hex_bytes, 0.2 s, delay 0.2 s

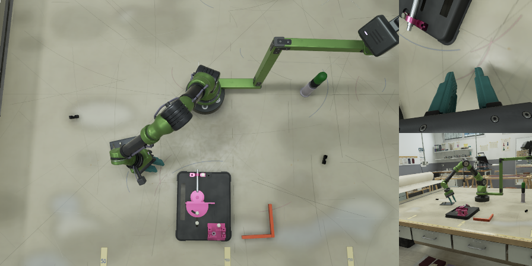R -164 1311 104, 51 85 -9, -72 37 -59, 32. Camera 1364, 1 98 18, 100 -1 0

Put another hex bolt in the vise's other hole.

69C9246C766595A80DA9E
